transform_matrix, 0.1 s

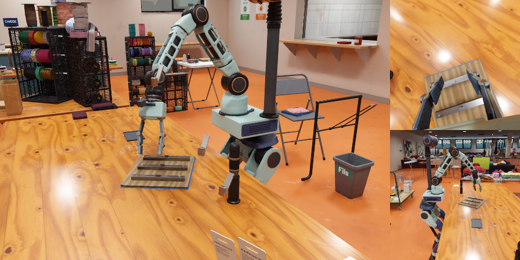R 528 208 140, 23 33 -92, 82 -58 0, 66. Base. Camera 881 1400 620, -39 -86 -31, -91 42 -2
matrix: 0.527 0.818 0.231 0.528 0.749 -0.575 0.328 0.208 0.401 0.000 -0.916 0.140; gripper: 0.066
base: 0.000 0.000 0.000

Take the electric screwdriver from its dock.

matrix: 0.582 0.784 0.215 0.501 0.734 -0.621 0.277 0.243 0.350 -0.004 -0.937 0.167
